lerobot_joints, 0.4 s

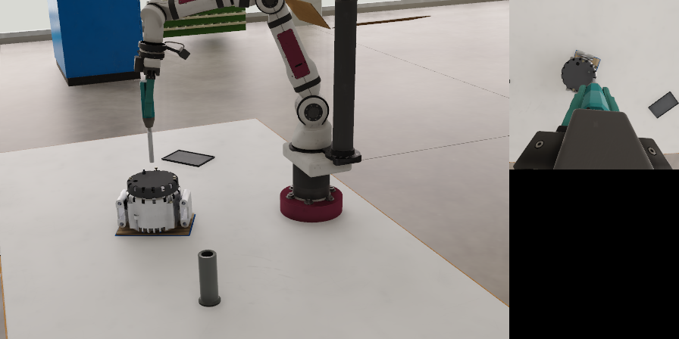R joints 19 15 88 -21 81 -34, 402 -132 1060, 16 -2 -99, -15 -99 0, 31. Camera 748 1583 1561, -32 -87 -36, -93 36 -2
{"j1.pos": 19.2, "j2.pos": 14.8, "j3.pos": 87.9, "j4.pos": -21.3, "j5.pos": 81.0, "j6.pos": -34.5, "grip.pos": 39}

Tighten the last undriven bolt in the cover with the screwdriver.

{"j1.pos": 19.1, "j2.pos": 14.4, "j3.pos": 88.2, "j4.pos": -21.5, "j5.pos": 81.3, "j6.pos": -34.4, "grip.pos": 0}
